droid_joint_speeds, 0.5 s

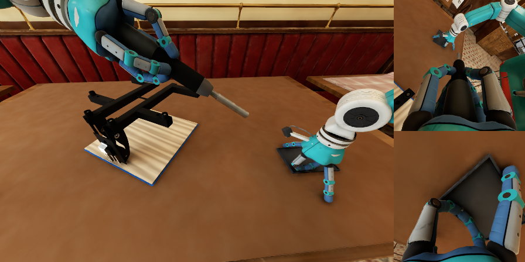R joints 66 44 -101 84 -102 51 -49, 441 -252 761, 0 0 -100, 31 -95 0, 0, tips 0 -6 110, 90 0 113, 0 5 110, -89 0 114. L joints 45 67 -52 123 -62 38 -50, 364 108 1059, 0 -89 -46, 0 -46 89, 22, tips 0 17 122, 18 0 123, 0 -18 122, -18 0 123. Torso joints 517. Base. Head 12 42. Camera 158 18 1118, 73 16 -67, 21 -98 0

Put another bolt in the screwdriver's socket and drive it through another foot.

[0.03, 0.03, 0.00, 0.06, 0.00, 0.02, 0.03, 1.00, 0.000, 0.000, 0.000, 0.000, 0.000, 0.000, 0.000, 0.000, 0.000, -0.008, 0.000, -0.003, 0.00, 0.00, 0.00, 0.00, 0.00, 0.00, 0.00, 0.94, 0.000, 0.000, 0.000, 0.000, 0.000, 0.002, 0.000, 0.000, 0.000, 0.000, 0.000, 0.000, 0.000, 0.000, 0.000, 0.000, 0.00, 0.00]
